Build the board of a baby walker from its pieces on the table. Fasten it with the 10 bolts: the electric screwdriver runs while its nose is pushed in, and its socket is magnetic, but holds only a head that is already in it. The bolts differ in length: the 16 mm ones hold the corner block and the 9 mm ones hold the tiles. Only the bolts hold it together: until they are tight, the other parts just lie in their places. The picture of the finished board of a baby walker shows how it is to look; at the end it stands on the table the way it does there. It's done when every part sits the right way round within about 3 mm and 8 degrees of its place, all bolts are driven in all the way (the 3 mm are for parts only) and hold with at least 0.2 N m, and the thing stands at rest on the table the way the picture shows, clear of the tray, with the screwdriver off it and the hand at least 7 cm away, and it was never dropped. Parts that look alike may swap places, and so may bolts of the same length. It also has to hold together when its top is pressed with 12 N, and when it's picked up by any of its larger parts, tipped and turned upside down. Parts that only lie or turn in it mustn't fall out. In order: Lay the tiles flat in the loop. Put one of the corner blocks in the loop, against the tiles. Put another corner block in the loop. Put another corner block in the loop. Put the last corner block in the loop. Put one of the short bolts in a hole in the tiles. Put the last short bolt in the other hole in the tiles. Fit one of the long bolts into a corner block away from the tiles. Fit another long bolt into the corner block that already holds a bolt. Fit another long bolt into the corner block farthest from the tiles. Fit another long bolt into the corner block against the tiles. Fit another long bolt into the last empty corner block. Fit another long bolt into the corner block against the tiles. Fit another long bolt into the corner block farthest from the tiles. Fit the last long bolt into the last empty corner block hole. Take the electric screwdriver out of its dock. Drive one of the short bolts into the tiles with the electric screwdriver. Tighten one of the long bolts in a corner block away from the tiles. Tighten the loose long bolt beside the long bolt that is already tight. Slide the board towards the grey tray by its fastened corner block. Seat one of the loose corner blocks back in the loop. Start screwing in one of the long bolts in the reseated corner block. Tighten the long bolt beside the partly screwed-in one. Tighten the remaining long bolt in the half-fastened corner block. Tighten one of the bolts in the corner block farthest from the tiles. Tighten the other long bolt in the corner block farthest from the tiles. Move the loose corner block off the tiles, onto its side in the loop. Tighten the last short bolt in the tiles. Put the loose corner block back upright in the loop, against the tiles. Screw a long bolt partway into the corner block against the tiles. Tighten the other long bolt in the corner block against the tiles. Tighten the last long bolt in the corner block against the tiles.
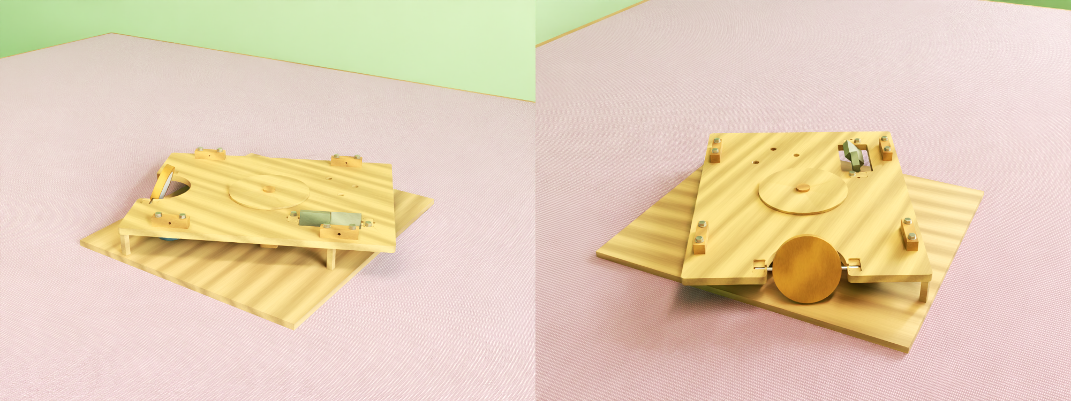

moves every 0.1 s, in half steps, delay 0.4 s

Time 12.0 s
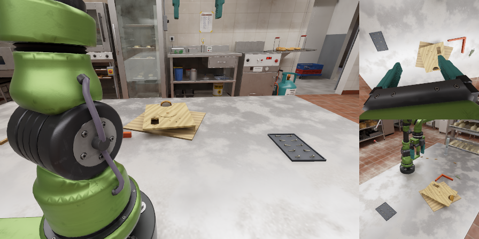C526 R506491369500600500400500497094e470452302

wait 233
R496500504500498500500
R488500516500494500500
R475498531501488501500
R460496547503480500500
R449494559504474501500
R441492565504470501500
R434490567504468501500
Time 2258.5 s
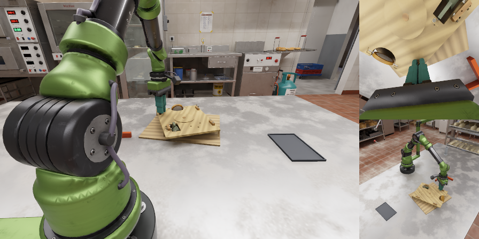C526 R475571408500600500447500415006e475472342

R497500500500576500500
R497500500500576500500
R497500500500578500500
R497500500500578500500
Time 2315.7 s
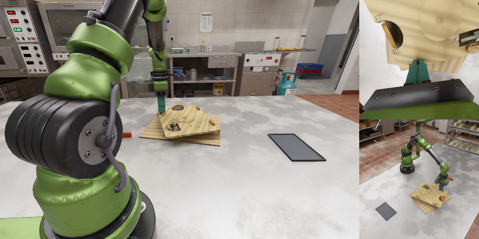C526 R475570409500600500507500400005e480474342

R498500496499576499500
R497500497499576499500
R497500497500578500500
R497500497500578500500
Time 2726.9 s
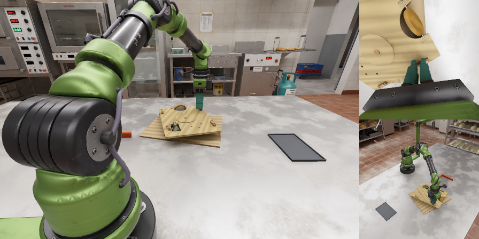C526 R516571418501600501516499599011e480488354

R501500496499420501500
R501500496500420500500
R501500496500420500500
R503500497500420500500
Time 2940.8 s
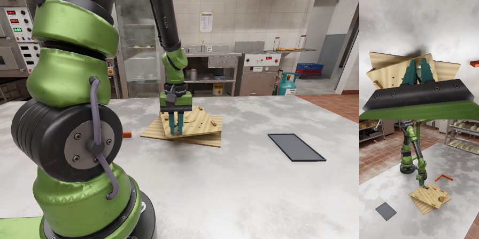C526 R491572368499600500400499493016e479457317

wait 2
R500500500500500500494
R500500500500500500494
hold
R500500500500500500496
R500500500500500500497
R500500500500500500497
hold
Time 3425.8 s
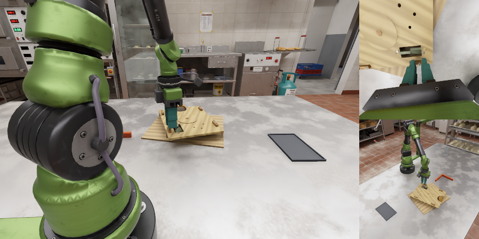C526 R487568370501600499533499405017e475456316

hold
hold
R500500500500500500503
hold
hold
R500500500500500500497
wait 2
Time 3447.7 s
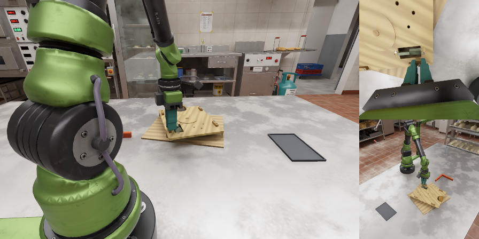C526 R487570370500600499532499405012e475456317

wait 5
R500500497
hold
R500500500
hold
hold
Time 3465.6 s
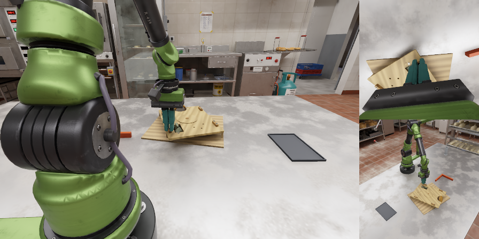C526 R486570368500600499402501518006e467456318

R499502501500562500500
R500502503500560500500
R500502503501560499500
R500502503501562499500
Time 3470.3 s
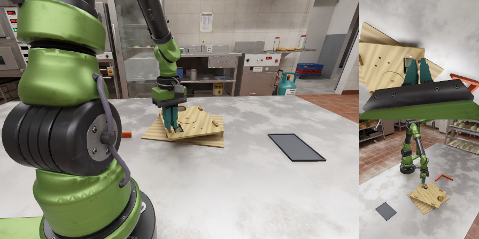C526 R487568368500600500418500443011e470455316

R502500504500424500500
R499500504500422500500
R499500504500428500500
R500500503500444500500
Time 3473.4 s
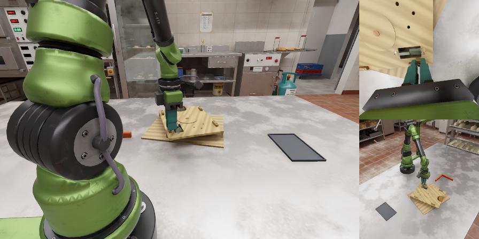C526 R487569370500600500532500405011e475456317

R500500500501500499497
hold
R500500500500500500507
hold
R500500500500500500497
hold
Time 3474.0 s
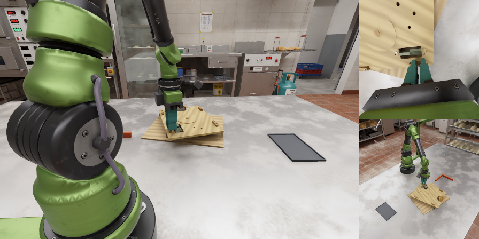C526 R487570370501600500532500405011e475456317

R500500500500500500497
hold
R500500500
hold
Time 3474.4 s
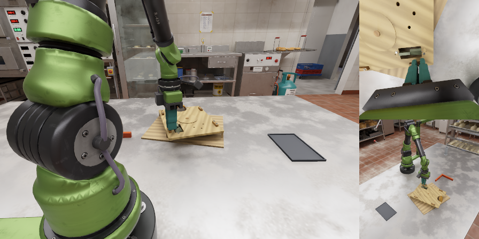C526 R487570370500600500532500405008e475456317

hold
R500500500500500500507
hold
hold
hold
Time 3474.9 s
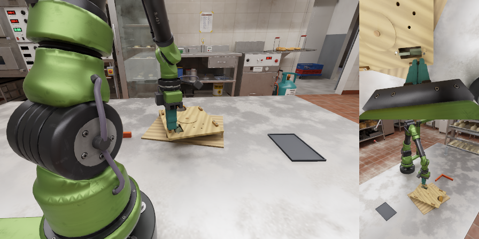C526 R487569370500600500532500405005e475456317

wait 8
R500502500
R500504500500508500500
R500504497500522500500
R500504497500538500500
R500502497500552500500
R500502497500560500500
R500504497500562500500
R498502496500562500500
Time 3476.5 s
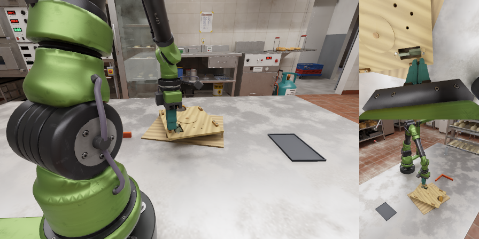C526 R487569370500600500525500403006e474456317

R498502496500562500500
R498502496500562500500
R498502496499562499500
R497502497499562499500
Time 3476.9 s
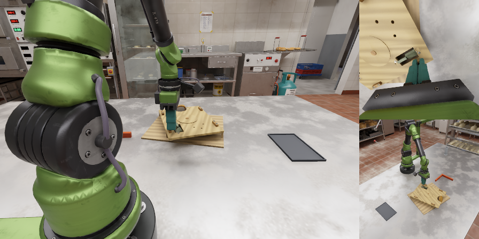C526 R488569369500600500485500401006e473456317

R497502497500560500500
R497500497500560500500
R497500497500562500500
R497500500500562500500
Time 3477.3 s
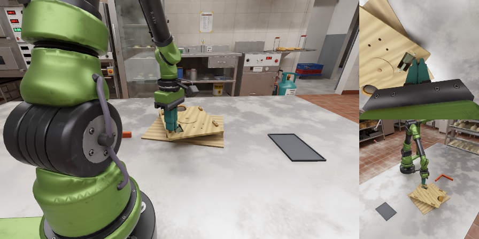C526 R487569369501600500442500418006e471456317

R497500500500562500500
R497500500500560500500
R497500500501560501500
R499502501501562501500
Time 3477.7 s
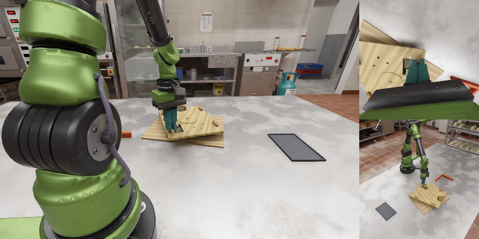C526 R487569368501600499412501452006e469456318

R499502501500562500500
R499502501501560499500
R499502501501560499500
R497502503500562500500
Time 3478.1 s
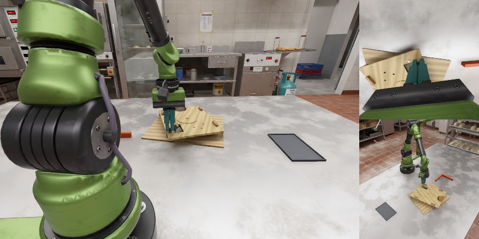C526 R486569368500600499400500495006e468456318

R497500503500562500500e483502506
R497502503501560499500
R497502503501560499500
R499502501500562500500
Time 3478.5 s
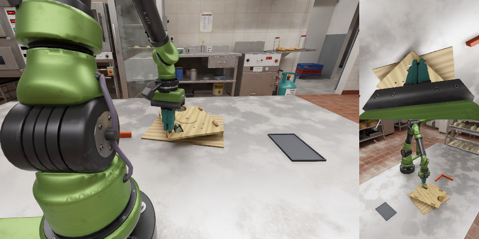C526 R485569368500600499408500539006e466456318

R500502503500562500500
R500502503500560500500
R499502504501560499500
R500502503501552499500
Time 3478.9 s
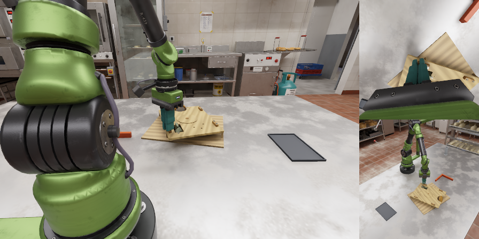C526 R485569369500600499434500575006e463456319

R500500503500540500500
R501500501500524500500
R500500500
hold
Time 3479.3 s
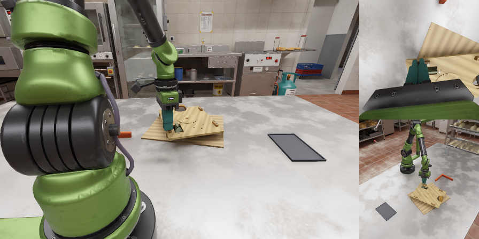C526 R484569369500600500474500597006e461457320

hold
hold
R500500500500500500515
R500500500500500500506
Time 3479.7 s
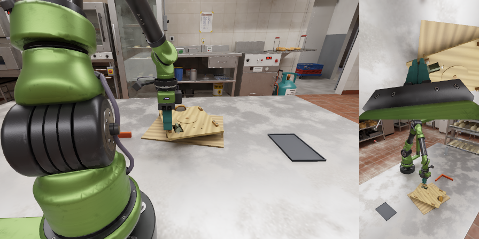C526 R484569369500600500494500600006e460457321

hold
hold
hold
R500500500500500500497
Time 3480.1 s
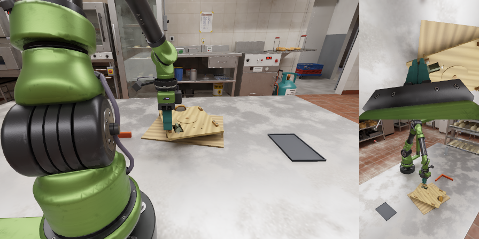C526 R484569369500600500493500600006e460457321

hold
R501496499
R501492499
R501490499500500500497
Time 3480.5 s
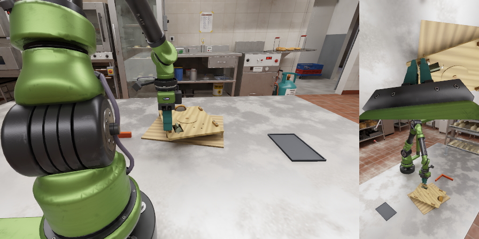C526 R484569369500600500493500600012e460457321

R500492500
R499494501
R500498503500498500500
R501500501500486500500
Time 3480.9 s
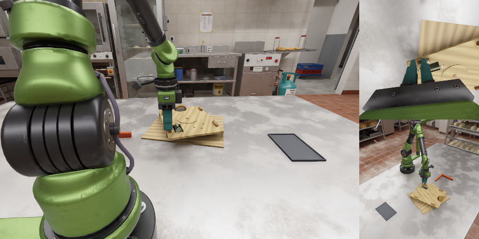C526 R485569369500600500493500600015e460457320

R501500499500468500500
R500500497500446500500
R500502497500432500500
R501502496500426500500
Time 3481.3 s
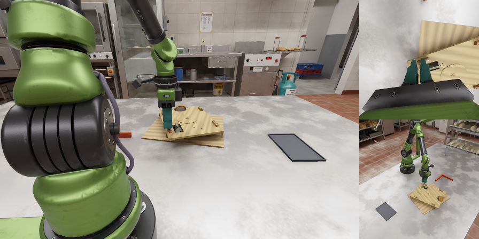C526 R485567369500600500493500600012e460456319

R503500497500424500500
R503500497500422500500
R501500499500422500500
R503500497499424499500
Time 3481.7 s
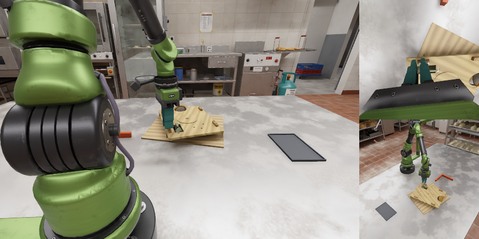C526 R485568369500600500465500594012e461456318

R504500498499424499500
R506498500499422501500
R506498500499422501500
R506500500500424500500
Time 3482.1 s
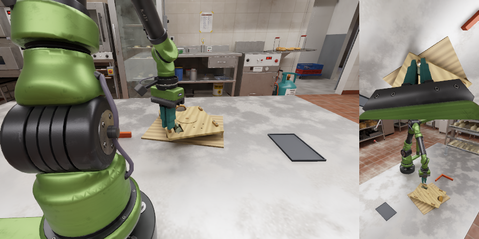C526 R485568368500600500416500554012e464456317

R504500501500424500500
R503500500500424500500
R503500500500424500500
R501500501500422500500
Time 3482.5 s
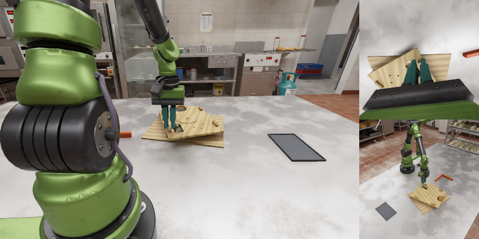C526 R486567368500600499400500500012e466455317

R503500503500422500500
R503500503500424500500
R503500503500424500500
R503500503500424500500
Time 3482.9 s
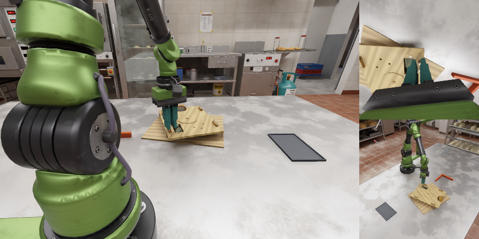C526 R487568368500600499412500453012e468455316

R502502504500424500500
R499502504500422500500
R499500504500424500500
R499500504500440500500
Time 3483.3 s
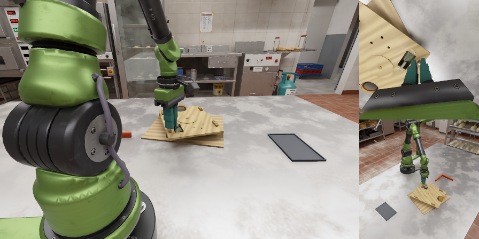C526 R487568369501600500457500410012e470455316

R500500503500456500500
R499500501500476500500
hold
R500500500
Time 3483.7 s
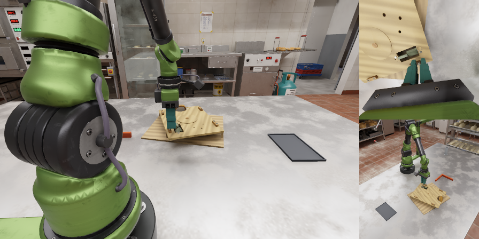C526 R487568370501600500512500401012e472456316

hold
hold
hold
hold
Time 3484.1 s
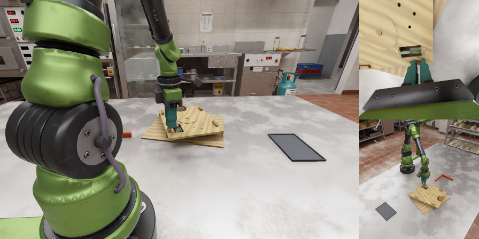C526 R487568370501600500532500405012e473456316

hold
hold
hold
hold
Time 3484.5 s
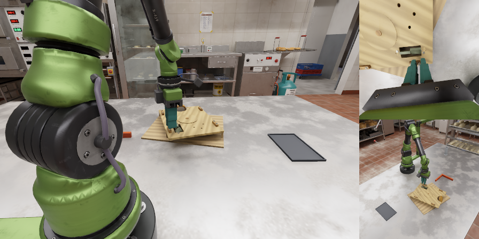C526 R487568370501600500532500405012e473456316

hold
hold
hold
hold
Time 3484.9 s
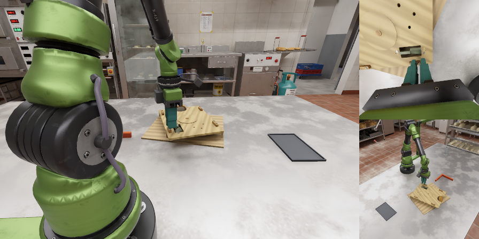C526 R487568370501600500532500405012e473456316

R501502501
R501504501
hold
R499504499
